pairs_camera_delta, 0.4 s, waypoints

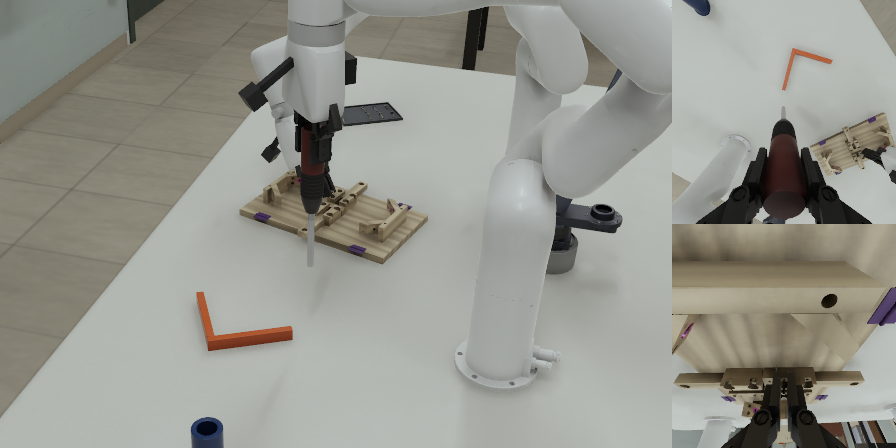R -25 -77 1771, 36 89 28, 51 -44 74, 6. L -32 -116 1289, -4 86 51, -50 -46 73, 34. Camera 896, 4 -86 -51

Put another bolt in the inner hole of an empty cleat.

R: position x=+1 y=+0 z=+0 rotation rx=-0.1 ry=+0.0 rz=+0.0 grip=+14 | L: position x=+0 y=-1 z=-1 grip=-34
